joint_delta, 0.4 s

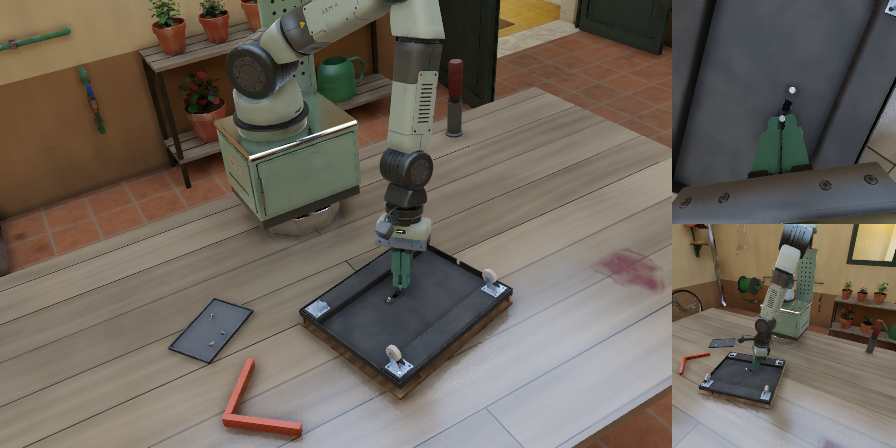R joints -38 54 -24 125 107 5 143, 393 34 50, 18 -20 -96, -73 -69 0, 6. Camera 1191 -469 869, -73 35 -58, 48 87 -9

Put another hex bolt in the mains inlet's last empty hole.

R490511486497510515495494
